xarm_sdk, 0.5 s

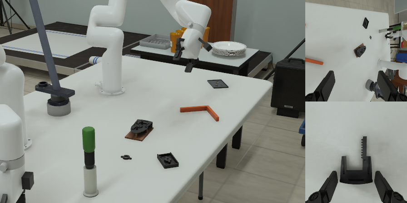R 377 -657 30, -2 -1 -100, -41 91 0, 80. L 465 247 230, 0 -71 -71, -26 -68 68, 89. Camera 1199 -1410 786, -43 82 -37, 88 47 2
right.set_servo_cartesian([376.6, -656.8, 29.9, -180.0, -1.5, -155.9])
right.set_gripper_position(762)
left.set_servo_cartesian([464.7, 246.8, 229.9, 135.9, -10.4, -10.7])
left.set_gripper_position(850)

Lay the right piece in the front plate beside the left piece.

right.set_servo_cartesian([376.5, -656.7, 29.6, -179.9, -1.4, -155.9])
right.set_gripper_position(369)
left.set_servo_cartesian([464.7, 246.7, 229.9, 135.9, -10.4, -10.7])
